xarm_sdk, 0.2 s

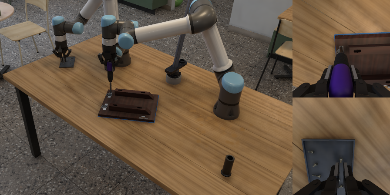R 354 -683 799, 0 0 -100, 71 -70 0, 7. L 393 -182 954, 1 1 -100, -50 86 0, 32. Camera 1465 943 1866, -63 -50 -59, -64 77 4
right.set_servo_cartesian([354.2, -683.0, 798.5, 179.8, 0.1, 45.6])
right.set_gripper_position(71)
left.set_servo_cartesian([392.8, -182.4, 954.2, 179.9, 0.8, -149.8])
left.set_gripper_position(314)

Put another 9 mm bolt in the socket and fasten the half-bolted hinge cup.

right.set_servo_cartesian([353.3, -683.3, 793.5, 179.8, 0.1, 43.6])
right.set_gripper_position(89)
left.set_servo_cartesian([392.5, -181.9, 948.2, 179.9, 0.9, -149.8])
left.set_gripper_position(212)
